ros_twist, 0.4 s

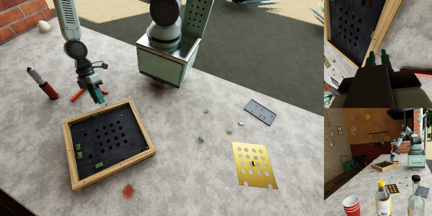R 362 -171 81, 28 41 -87, 1 -91 -42, 21. Camera 604 231 644, -51 -19 -84, -44 89 6

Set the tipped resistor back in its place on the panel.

twist: {linear: {x: 0.035, y: 0.014, z: 0.013}, angular: {x: -0.12, y: 0.68, z: -0.98}}
gripper: {position: 0.027}
